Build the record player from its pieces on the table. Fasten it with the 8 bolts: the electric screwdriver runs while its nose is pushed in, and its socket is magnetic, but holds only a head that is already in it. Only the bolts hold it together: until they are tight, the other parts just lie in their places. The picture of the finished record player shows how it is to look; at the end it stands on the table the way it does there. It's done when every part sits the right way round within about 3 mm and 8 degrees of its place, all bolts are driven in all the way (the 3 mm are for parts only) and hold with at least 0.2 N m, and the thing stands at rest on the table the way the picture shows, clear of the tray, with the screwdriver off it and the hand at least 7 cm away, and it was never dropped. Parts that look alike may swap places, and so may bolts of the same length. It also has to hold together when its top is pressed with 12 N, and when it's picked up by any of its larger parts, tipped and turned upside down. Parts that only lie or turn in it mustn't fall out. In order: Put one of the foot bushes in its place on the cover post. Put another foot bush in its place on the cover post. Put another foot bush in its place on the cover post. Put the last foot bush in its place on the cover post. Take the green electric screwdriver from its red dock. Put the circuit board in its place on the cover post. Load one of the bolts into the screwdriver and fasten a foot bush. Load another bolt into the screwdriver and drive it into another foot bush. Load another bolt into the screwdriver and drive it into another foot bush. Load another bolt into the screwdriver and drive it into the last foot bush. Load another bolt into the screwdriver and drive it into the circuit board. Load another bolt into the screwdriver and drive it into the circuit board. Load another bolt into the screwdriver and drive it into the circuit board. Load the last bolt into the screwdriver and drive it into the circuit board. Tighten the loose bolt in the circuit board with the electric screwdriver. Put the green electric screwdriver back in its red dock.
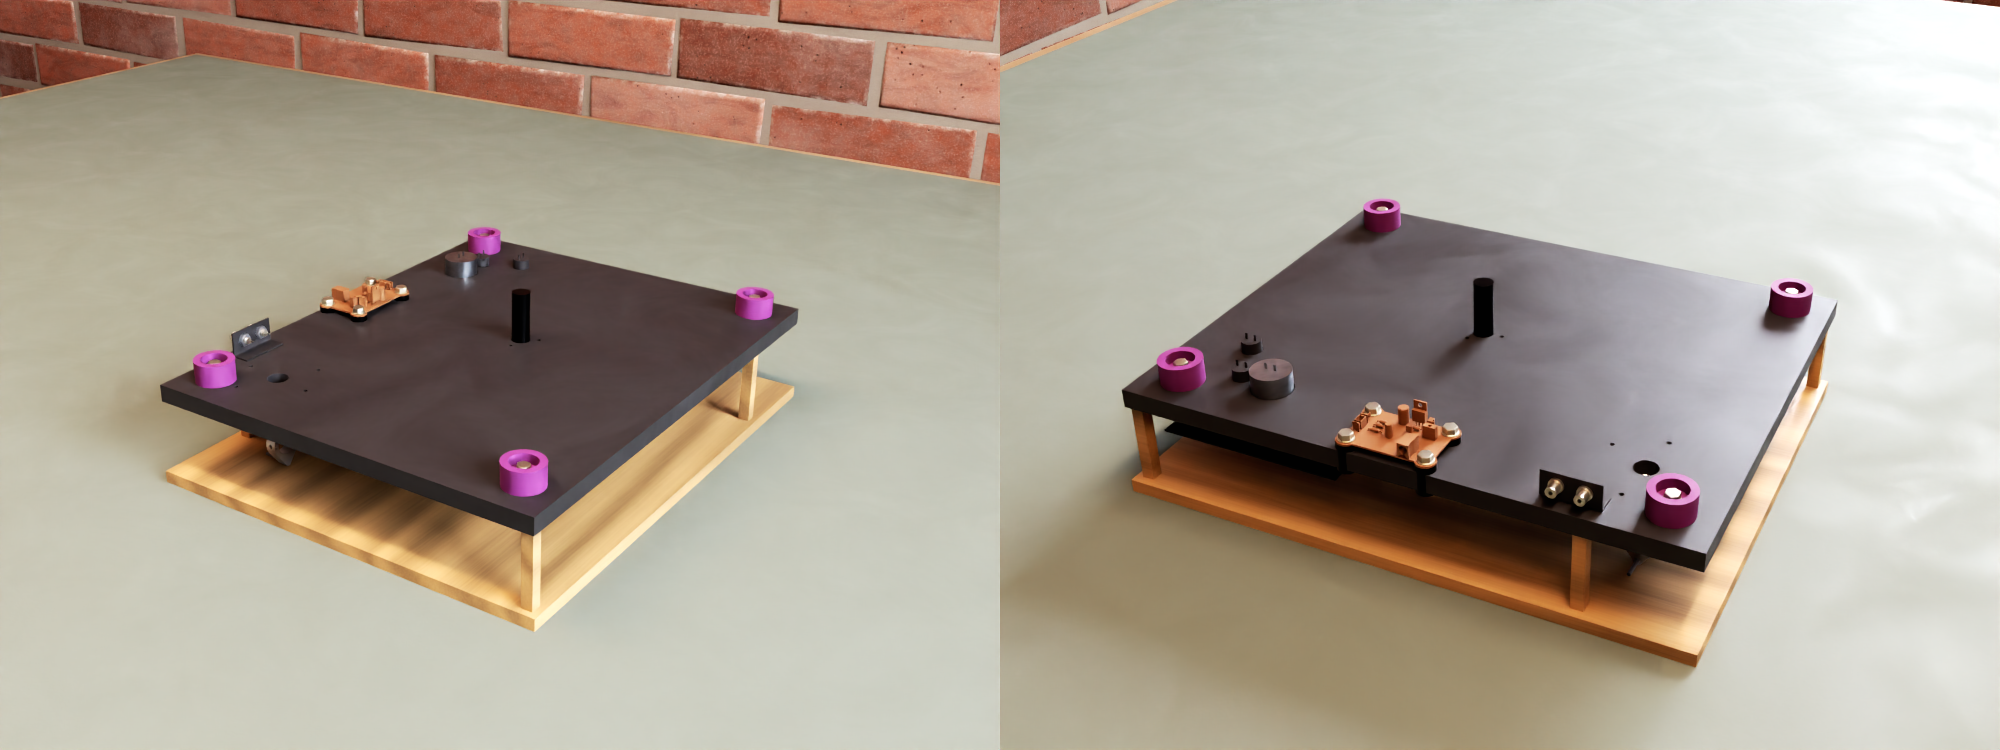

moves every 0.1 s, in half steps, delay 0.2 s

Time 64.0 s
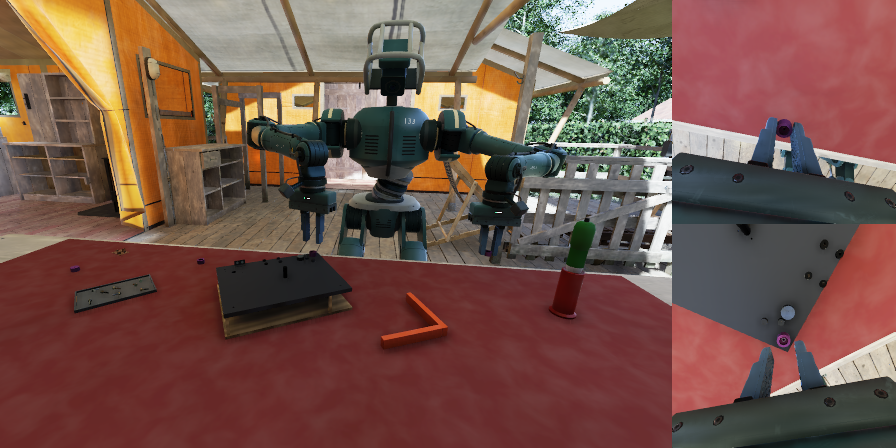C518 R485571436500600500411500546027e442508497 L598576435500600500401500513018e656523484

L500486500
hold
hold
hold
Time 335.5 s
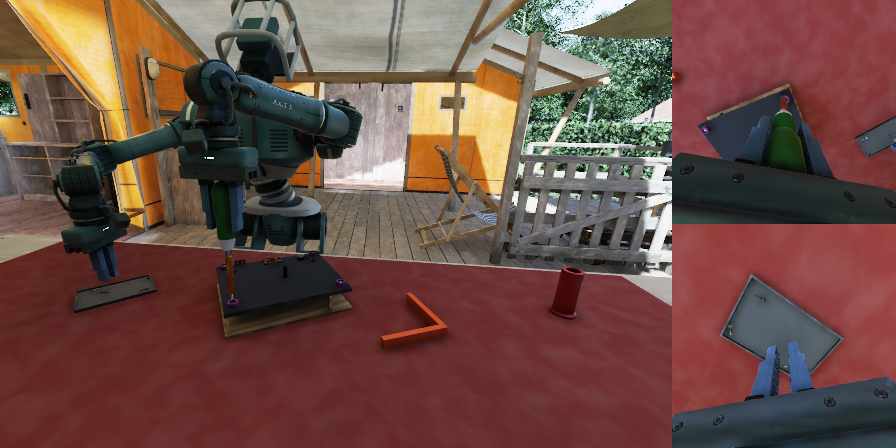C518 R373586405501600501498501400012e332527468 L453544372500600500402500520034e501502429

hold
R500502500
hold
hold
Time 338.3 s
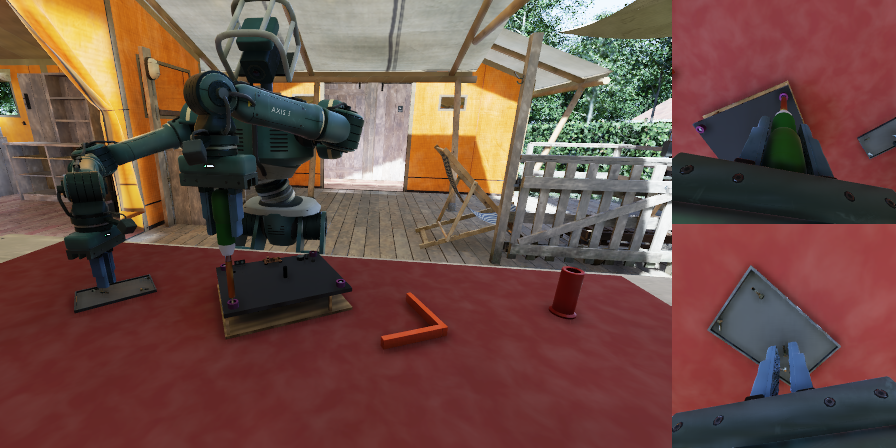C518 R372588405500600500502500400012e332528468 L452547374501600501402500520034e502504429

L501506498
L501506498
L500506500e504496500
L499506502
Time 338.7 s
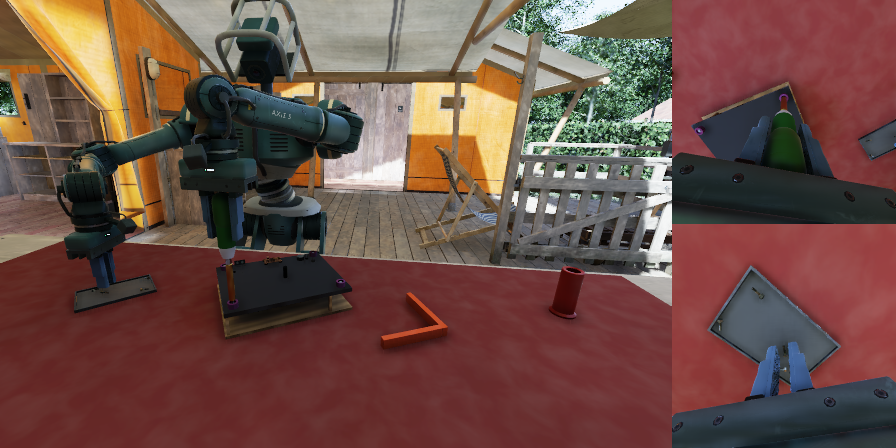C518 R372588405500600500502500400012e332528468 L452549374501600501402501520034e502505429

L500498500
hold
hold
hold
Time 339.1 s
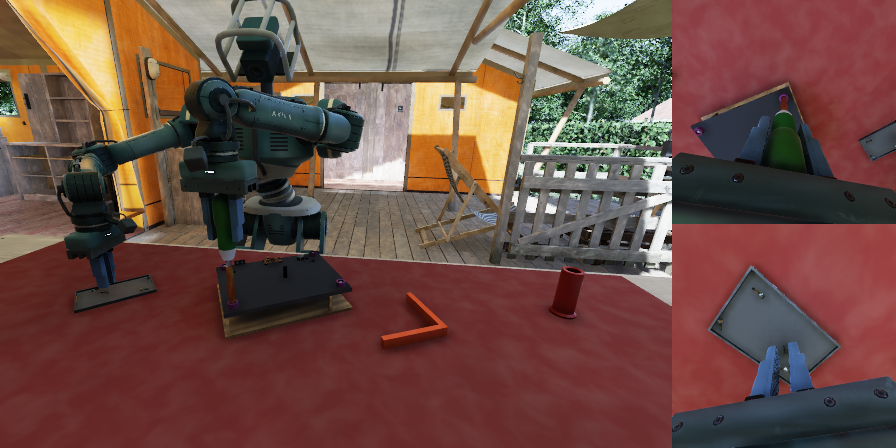C518 R372589405500600500502500400012e332528468 L452549374501600501402501520034e502504429

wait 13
L503504499
L504508498
L501512498
L501514498
L500510500
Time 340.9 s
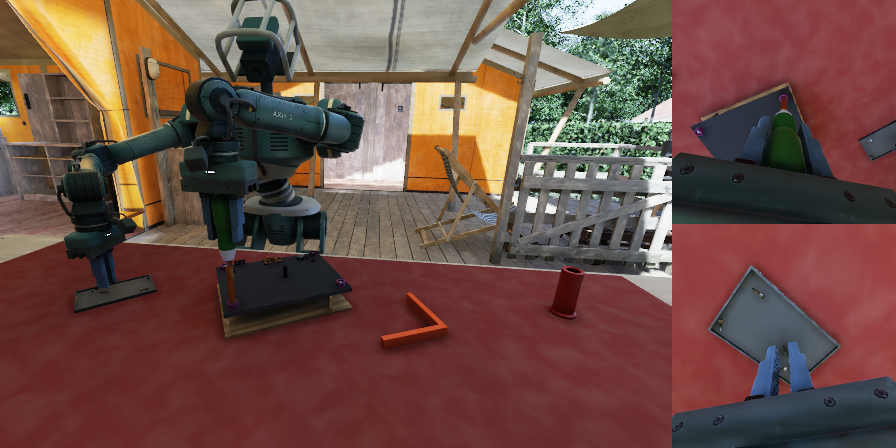C518 R372588405500600500502500400012e332528468 L452549374500600501402500520034e502504429

hold
L500510500
L500512500
hold
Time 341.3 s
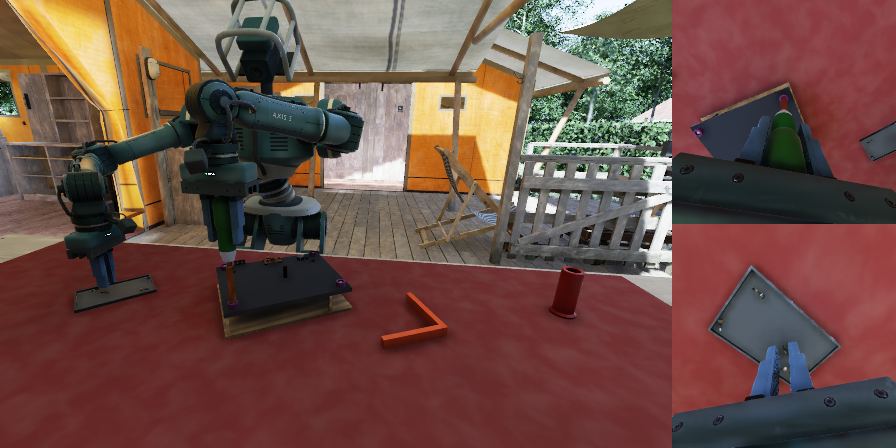C518 R372588405500600500502500400012e332528468 L452550374501600501402500520034e502505429

hold
hold
L500512500
hold
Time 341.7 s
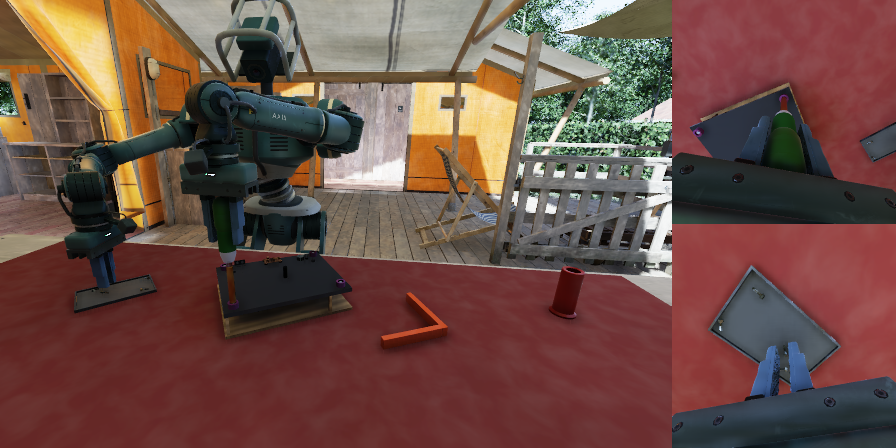C518 R372588405500600500502500400012e332528468 L452550374501600501402501520034e502505429

hold
hold
hold
hold
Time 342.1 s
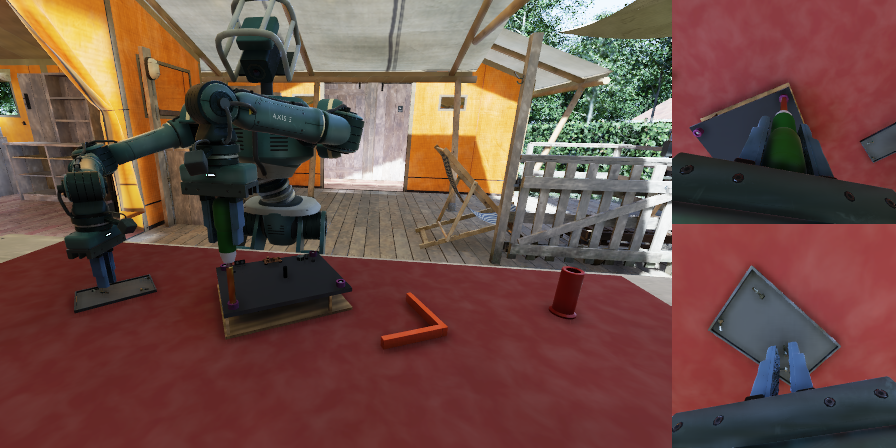C518 R372588405500600500503500400012e332528468 L452550374501600500402501520034e502505429

hold
hold
hold
Le483568504
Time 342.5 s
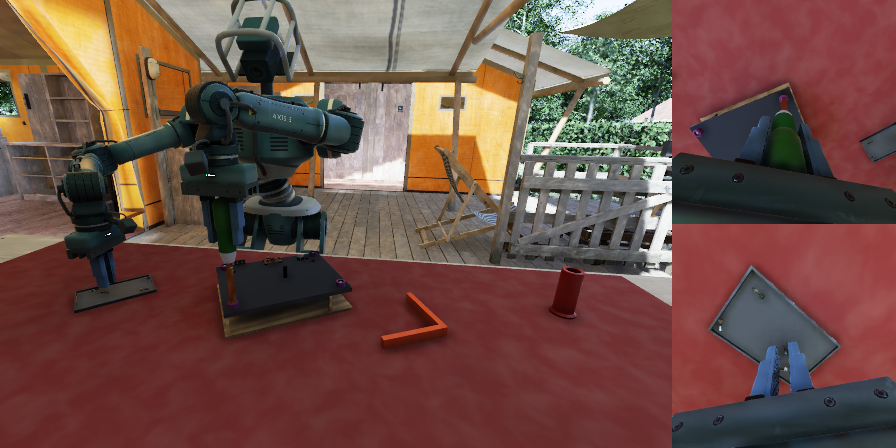C518 R372588405500600500502500400012e332528468 L452550374501600500402501520034e502505429

Re500502500 L500512500
hold
L503508499
hold
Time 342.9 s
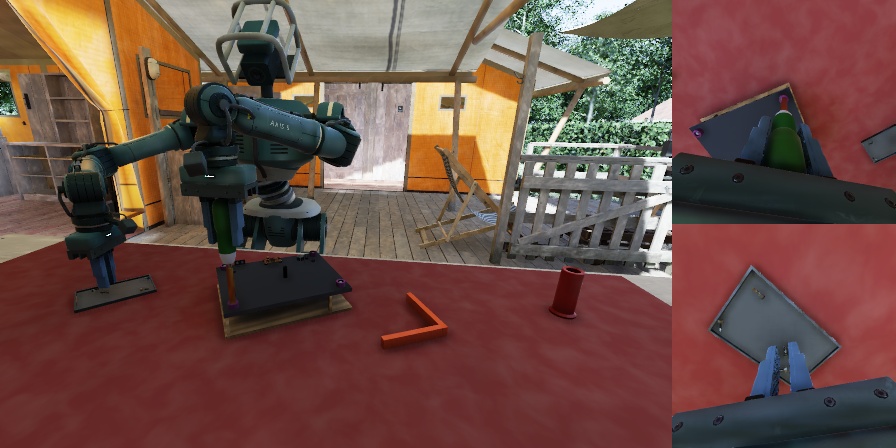C518 R372588405500600500502500400012e332528468 L452550374501600500402501520034e500512429

L500510500
L500512500
hold
hold
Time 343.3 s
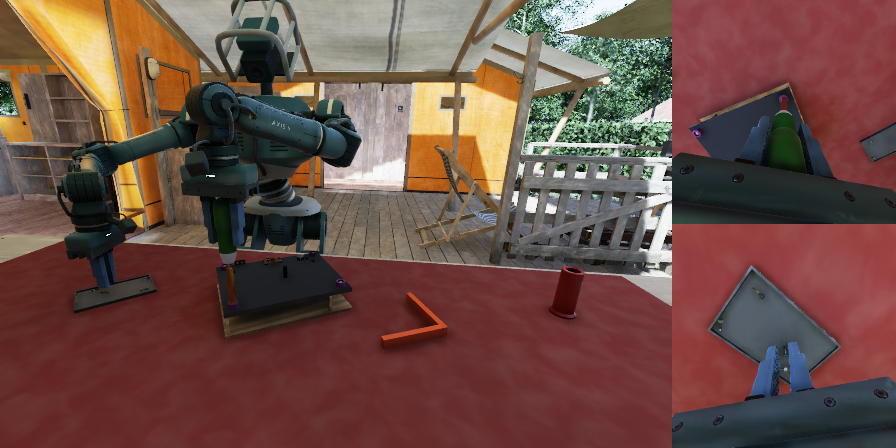C518 R372588405500600500503500400012e332528468 L452550374501600500402500520034e500512429

hold
hold
L500512500
hold
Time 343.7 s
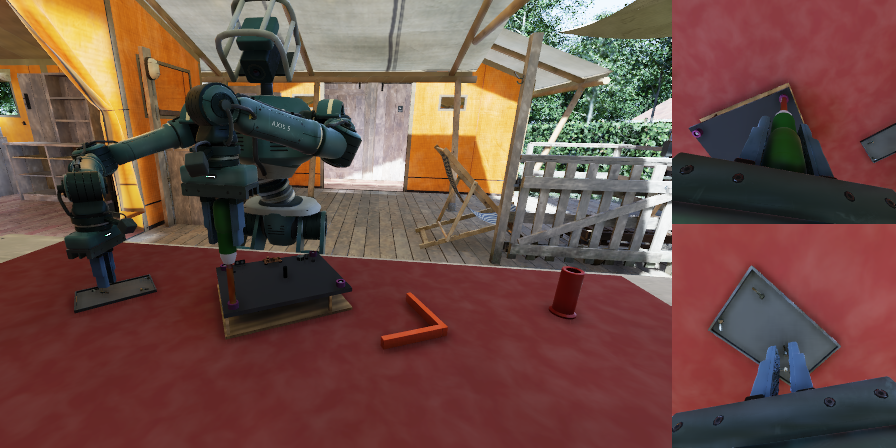C518 R372588405500600500503500400012e332528468 L452551374501600500402500520034e500512429

hold
hold
L500512500
hold
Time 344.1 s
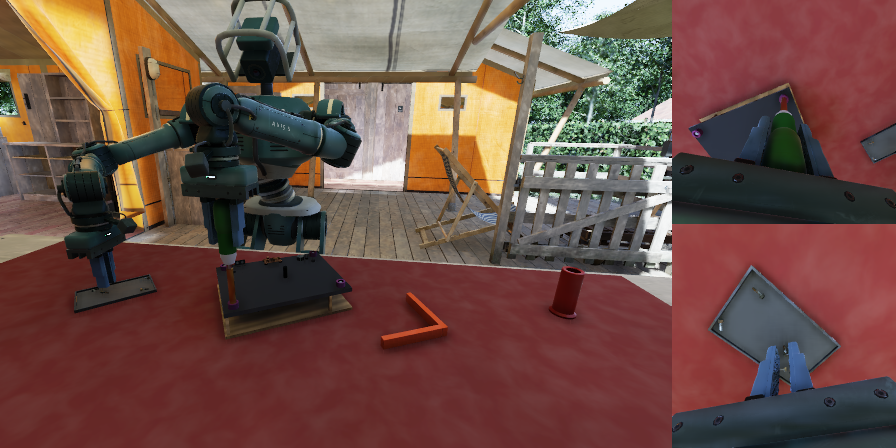C518 R372588405500600500502500400012e332528468 L452551374501600500402500520034e500512429

hold
hold
hold
L500512500
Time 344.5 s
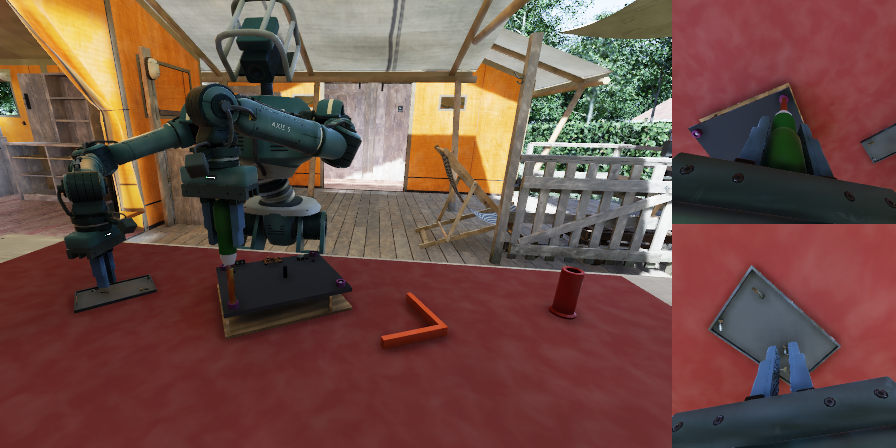C518 R372588405500600500502500400012e332528468 L452551374501600500402501520034e500512429

hold
hold
hold
hold
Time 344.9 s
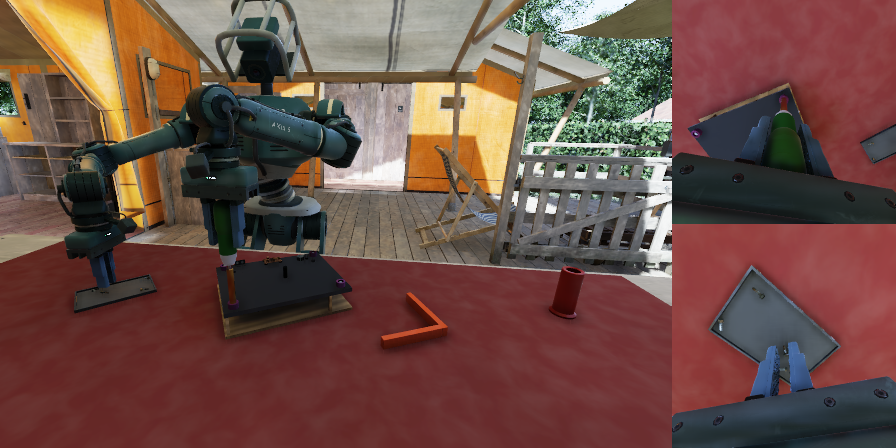C518 R372588405500600500502500400012e332528468 L452551374500600500402500519034e500512429

hold
hold
L500512500
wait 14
R500500500500500500503
R498504499500498500500
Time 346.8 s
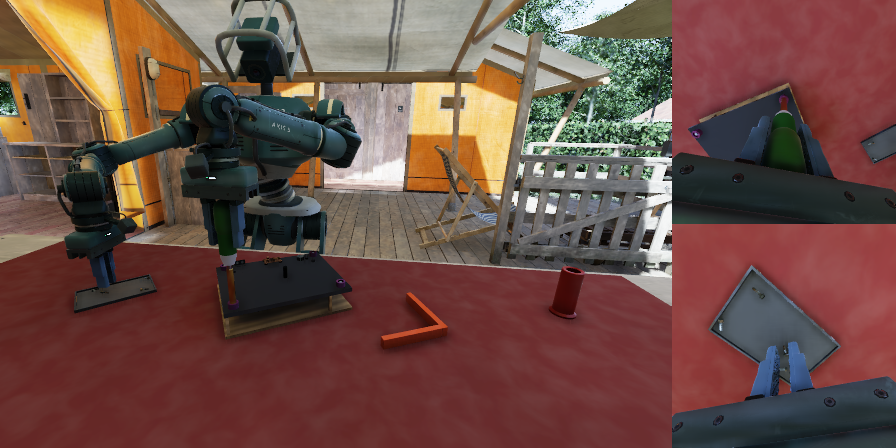C518 R372588405500600500502500400012e332528468 L452551374501600500402500520034e500512429

R498510499500498500495
R497514501500496500500
R499514502500496500500
R497512501500496500505
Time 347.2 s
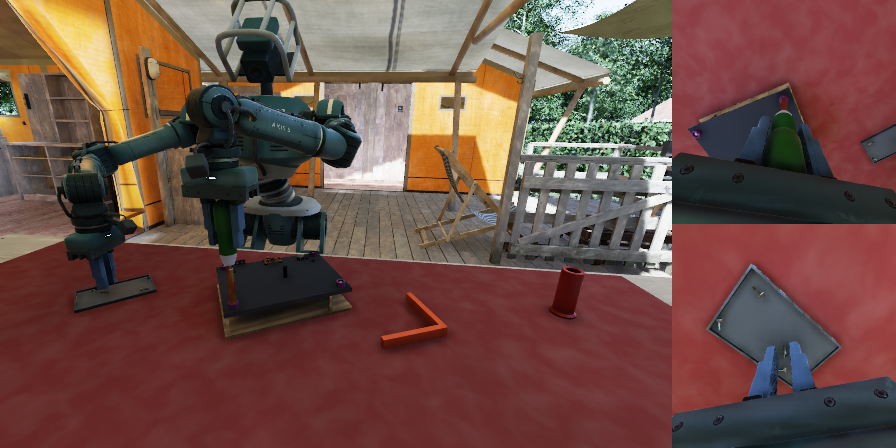C518 R372590405500600499504499400015e332528469 L452551374501600500402500520034e500512429

R500512500
R501512498
R501514498
R500514500
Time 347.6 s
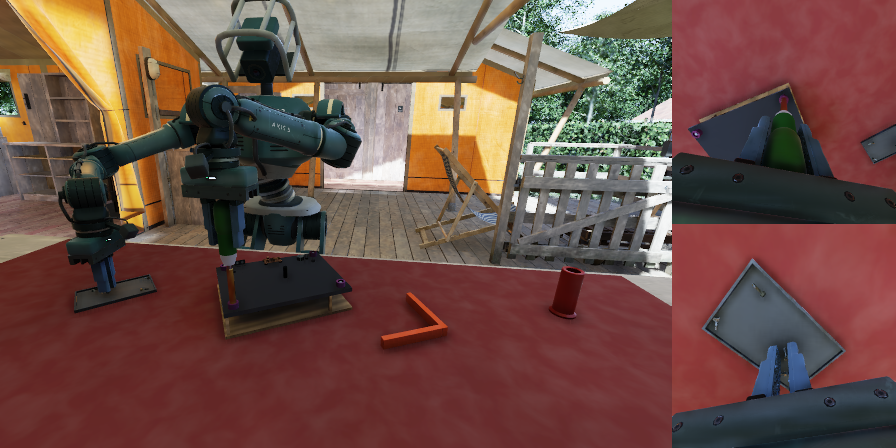C518 R372592405500600499506499400010e332529469 L452551374501600500402500520034e500512429

R500510500
R500506500
R498506499
R500502500
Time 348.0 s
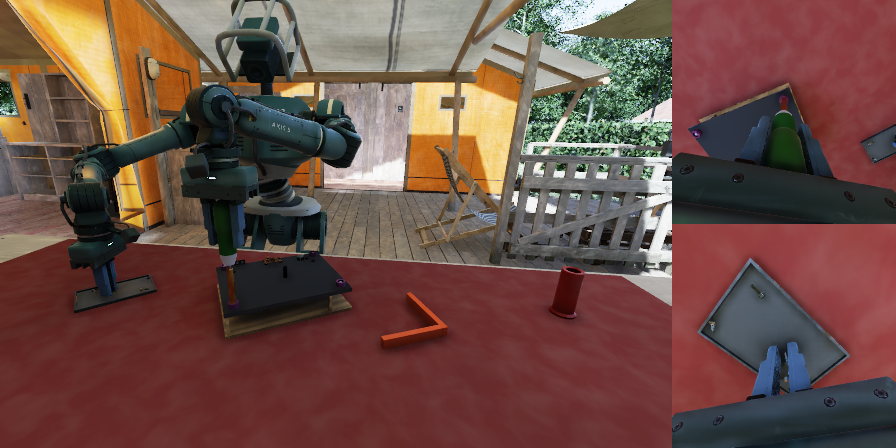C518 R372594405500600499506499400011e332530469 L452551374501600500402500520034e500512429

hold
hold
hold
hold
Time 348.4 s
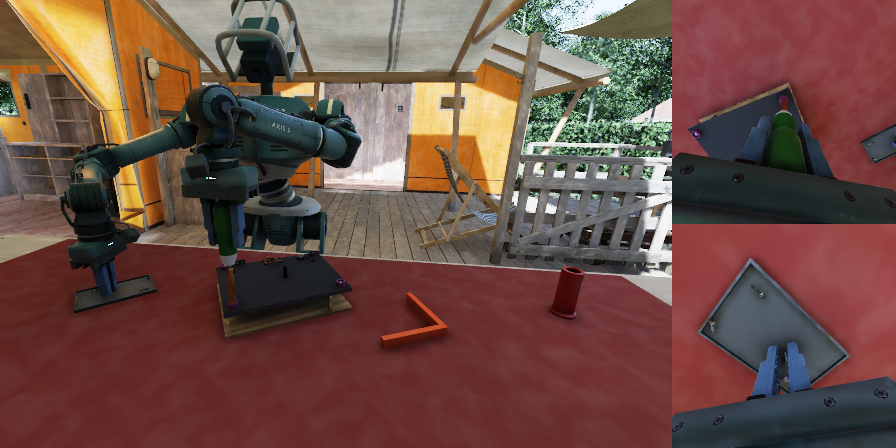C518 R372594405500600499506499400010e332530469 L452551374501600500402500520034e500512429

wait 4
R498502499500500500490
hold
R499502497
hold
hold
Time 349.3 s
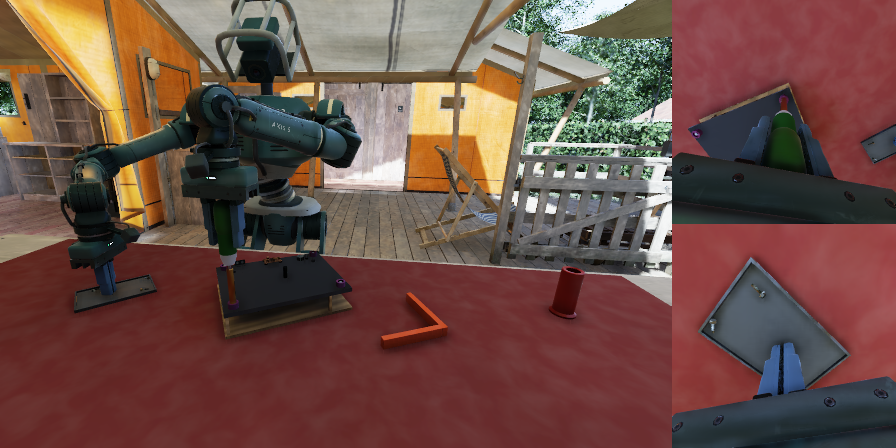C518 R372594406500600499506499400002e332530469 L452551374501600500402500520034e500512429

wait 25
L500506500
L500496500
L500494500
L500496500
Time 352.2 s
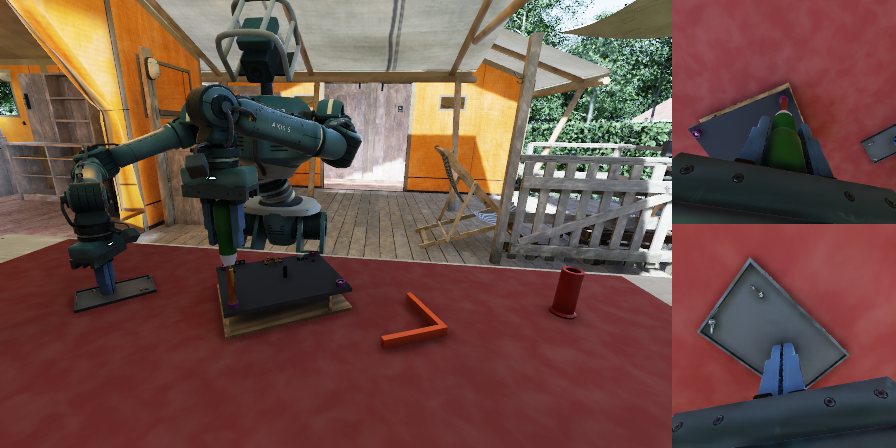C518 R372594405500600499506499400002e332530469 L452551374501600500402500520034e500512429

hold
hold
L500494500
hold
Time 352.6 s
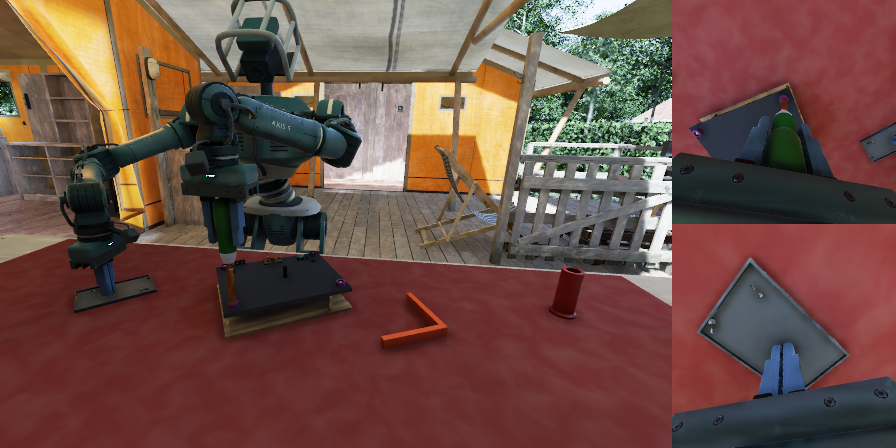C518 R372594405500600499506499400002e332530469 L452550374501600501402500520034e500512429

L500492500
L500490500
L500492500
hold
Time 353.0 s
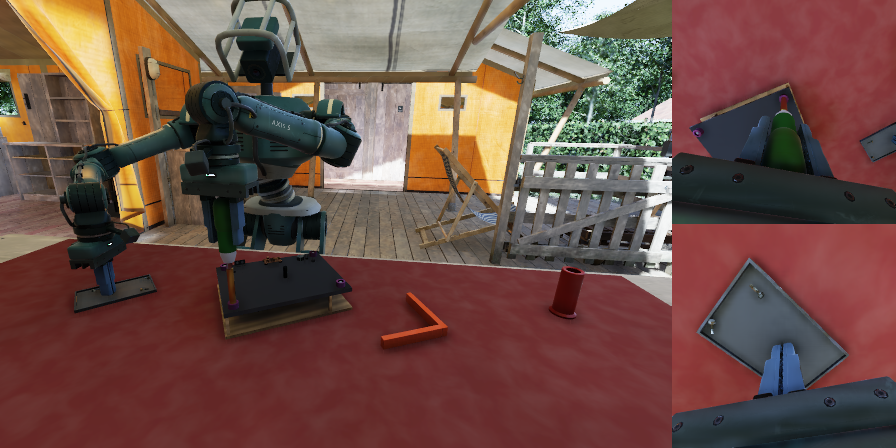C518 R372594405500600499506499400002e332530469 L452549374501600501402500520034e500511429

hold
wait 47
R500490500501502498500 L500488500
R502466501501506498500 L500466504499500502500
R507452504505520496500 L491452521498496506500
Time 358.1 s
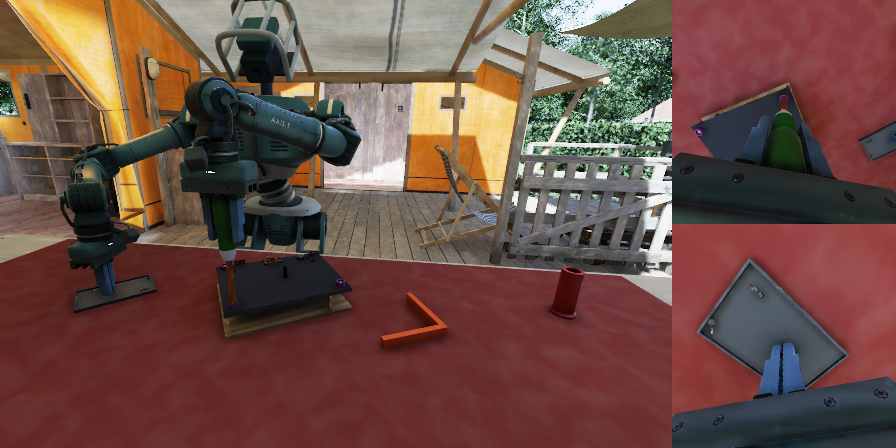C518 R372594405500600499506499400002e332530469 L452549374501600501402501520034e500511429

R515460514508544491500 L478458548499490516500e541496503
R519476519511562486500e494500506 L466476571500484522500e561504506
R520486520514570485500 L460490584501482527500e567512507
R521492523515574484500 L455500592501482527500
